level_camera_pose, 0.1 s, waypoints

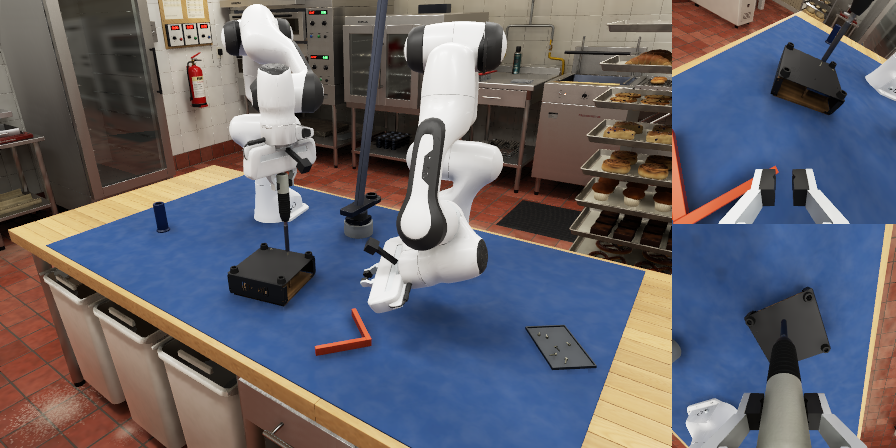R -147 399 1164, -1 100 0, -74 0 -67, 30. L 58 582 997, -81 40 42, 29 -35 89, 13. Camera 717, -1 40 91, 100 3 0
R463600541499600500426500433030 L515646499419540542529465589013

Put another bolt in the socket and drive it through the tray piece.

R461605545499600500426499432000 L527648497424553539512454588016
